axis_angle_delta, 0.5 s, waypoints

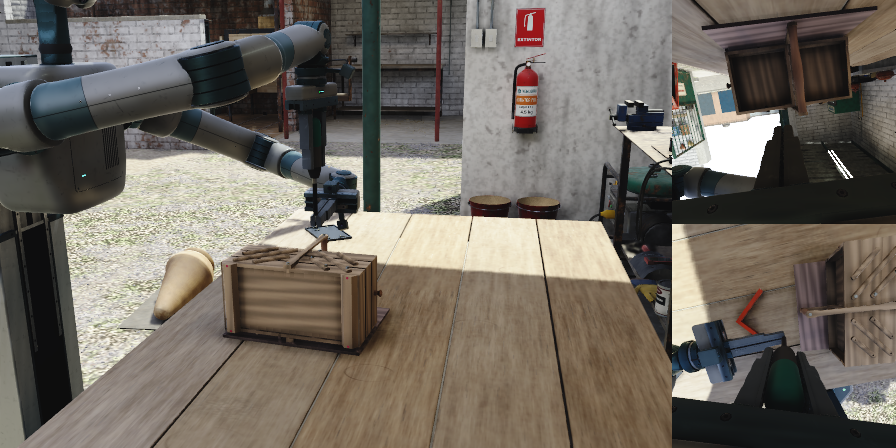R 571 126 1066, 0 1 -100, -34 -94 -1, 32. L 572 137 934, -1 -100 -8, 100 -1 0, 2. Base. Camera 962 -1292 1329, -23 94 -26, 97 23 -2

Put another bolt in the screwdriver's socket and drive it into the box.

right position: 0.0 0.1 -0.6; rotation: -0.75 -0.56 -0.35 0.2; gripper: 2.3
left position: 0.0 0.0 0.3; rotation: -0.99 -0.16 -0.03 0.7; gripper: 0.0
base: 0.0 0.0 0.0
